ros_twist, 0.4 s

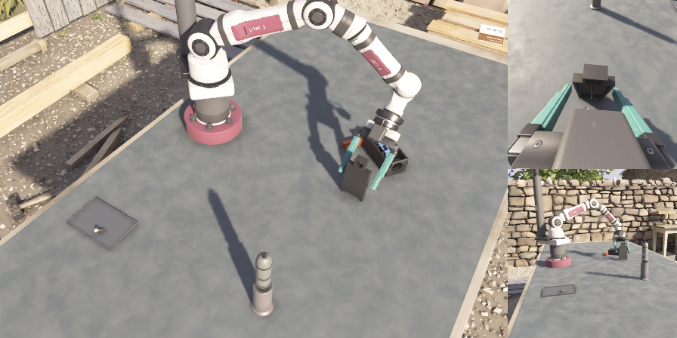R 327 -329 63, -52 -45 -72, -65 76 -1, 80. Camera -66 -1007 880, 13 67 -73, 98 -18 0

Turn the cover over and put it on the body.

twist: {linear: {x: -0.005, y: -0.003, z: 0.001}, angular: {x: 0.19, y: -0.22, z: 0.00}}
gripper: {position: 0.080}
